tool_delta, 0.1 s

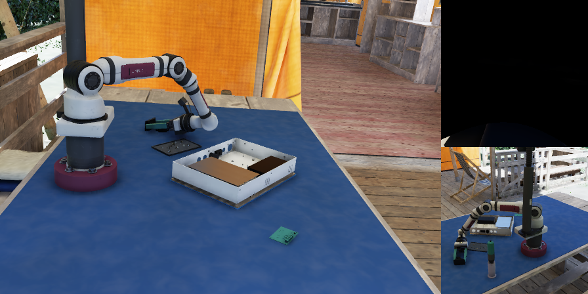R -215 535 1615, -86 25 43, -45 -1 -89, 48. Camera 557, 3 35 94, 100 -8 0

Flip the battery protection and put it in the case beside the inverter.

R499500500500500500494
